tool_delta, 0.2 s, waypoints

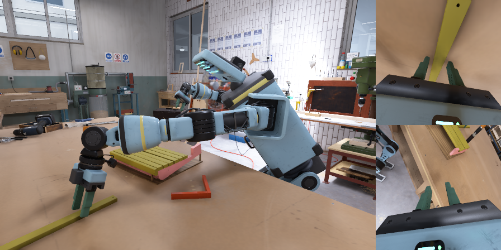R -59 205 1477, -20 61 -77, -73 -62 -30, 34. L -311 368 548, -22 94 -26, 76 0 -64, 44. Base. Camera 1153, 0 22 98, 100 0 0

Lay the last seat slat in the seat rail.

R500500500 L501500503500500500500 B500500500
